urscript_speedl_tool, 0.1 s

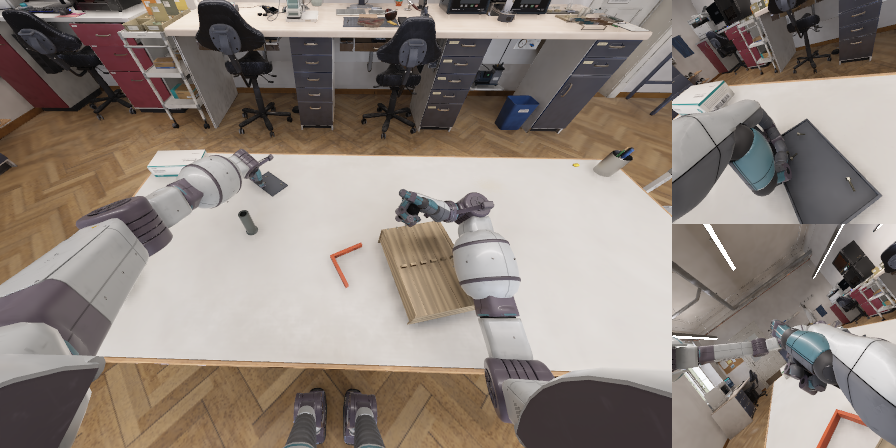R 167 498 346, -71 15 -69, -70 -32 64, 0, tips 86 116 98, 31 46 91, 7 37 75. L -364 760 789, 15 99 9, 63 -2 -77, 0, tips 24 -50 133, 28 -66 135, 9 -56 78. Base. Camera 762, 0 81 59, 100 0 0

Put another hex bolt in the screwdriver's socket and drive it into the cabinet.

speedl(in_tool([0.000, 0.000, 0.000, 0.00, 0.00, 0.00]), a=5) # right
rq_move(255) # right
set_thumb([0.000, 0.000, 0.000]) # right
set_index([0.000, 0.000, 0.000]) # right
set_middle([0.000, 0.000, 0.000]) # right
speedl(in_tool([0.015, 0.024, -0.055, -0.06, 0.07, 0.03]), a=5) # left
rq_move(255) # left
set_thumb([0.000, 0.000, 0.000]) # left
set_index([0.000, 0.000, 0.000]) # left
set_middle([0.000, 0.000, 0.000]) # left
set_base([0.000, 0.000, 0.00])
